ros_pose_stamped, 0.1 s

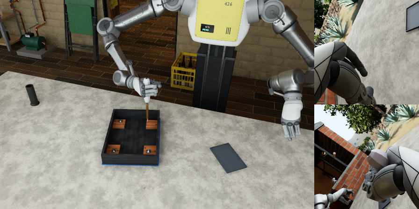R 497 -163 233, -25 97 6, 97 25 4, 0, tips 23 66 114, 22 45 69, 6 43 69, -11 40 64. L 538 392 126, 11 38 -92, -98 20 -3, 13, tips 16 -30 122, 18 -71 124, 7 -47 80, -11 -44 72. Base. Camera 1455 127 863, -77 -25 -59, -32 95 0
right_pose: {position: {x: 0.4965, y: -0.1627, z: 0.2328}, orientation: {x: -0.409, y: -0.552, z: -0.457, w: 0.565}}
right_gripper: {position: 0.0000}
right_thumb: {thumb_x: 0.0229, thumb_y: 0.0656, thumb_z: 0.1141}
right_index: {index_x: 0.0220, index_y: 0.0446, index_z: 0.0693}
right_middle: {middle_x: 0.0055, middle_y: 0.0435, middle_z: 0.0691}
right_ring: {ring_x: -0.0107, ring_y: 0.0404, ring_z: 0.0640}
left_pose: {position: {x: 0.5385, y: 0.3920, z: 0.1255}, orientation: {x: -0.622, y: 0.757, z: 0.113, w: 0.166}}
left_gripper: {position: 0.0128}
left_thumb: {thumb_x: 0.0164, thumb_y: -0.0303, thumb_z: 0.1220}
left_index: {index_x: 0.0177, index_y: -0.0714, index_z: 0.1237}
left_middle: {middle_x: 0.0072, middle_y: -0.0471, middle_z: 0.0802}
left_ring: {ring_x: -0.0107, ring_y: -0.0437, ring_z: 0.0715}
base: {forward: 0.0000, left: 0.0000, turn_left: 0.000}

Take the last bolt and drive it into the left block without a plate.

right_pose: {position: {x: 0.4968, y: -0.1632, z: 0.2297}, orientation: {x: -0.410, y: -0.553, z: -0.456, w: 0.564}}
right_thumb: {thumb_x: 0.0238, thumb_y: 0.0690, thumb_z: 0.1120}
right_index: {index_x: 0.0227, index_y: 0.0505, index_z: 0.0632}
right_middle: {middle_x: 0.0054, middle_y: 0.0466, middle_z: 0.0652}
right_ring: {ring_x: -0.0114, ring_y: 0.0474, ring_z: 0.0571}
left_pose: {position: {x: 0.5388, y: 0.3921, z: 0.1251}, orientation: {x: -0.622, y: 0.757, z: 0.113, w: 0.166}}
left_gripper: {position: 0.0126}
left_thumb: {thumb_x: 0.0160, thumb_y: -0.0302, thumb_z: 0.1220}
left_index: {index_x: 0.0173, index_y: -0.0715, index_z: 0.1236}
left_middle: {middle_x: 0.0071, middle_y: -0.0471, middle_z: 0.0803}
left_ring: {ring_x: -0.0107, ring_y: -0.0438, ring_z: 0.0708}
base: {forward: 0.0000, left: 0.0001, turn_left: 0.000}
